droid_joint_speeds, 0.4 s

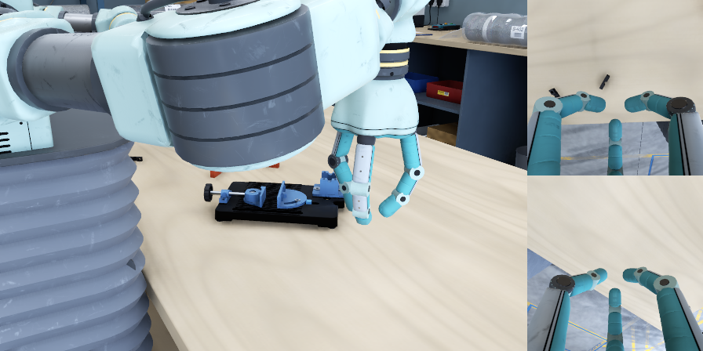R joints 98 73 -86 112 -126 124 -104, 405 -404 200, 0 0 -100, 17 -98 -1, 25, tips 0 -21 147, 18 10 146, -18 10 146. L joints 97 87 -101 116 -124 104 -66, 349 472 111, 0 -1 -100, 47 -88 1, 28, tips 0 22 133, 19 -11 133, -19 -11 133. Torso joints 301. Base. Camera 47 -841 438, 43 84 -34, 89 -46 -1

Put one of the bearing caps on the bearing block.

[0.00, 0.00, 0.00, 0.00, 0.00, 0.00, 0.00, 0.82, 0.000, 0.000, 0.000, 0.000, 0.000, 0.000, 0.000, 0.000, 0.000, -0.29, -0.01, -0.14, -0.10, 0.07, -0.53, 0.15, 0.80, 0.000, 0.000, 0.000, 0.000, 0.000, 0.000, 0.000, 0.000, 0.000, 0.000, 0.000, 0.000, 0.000]
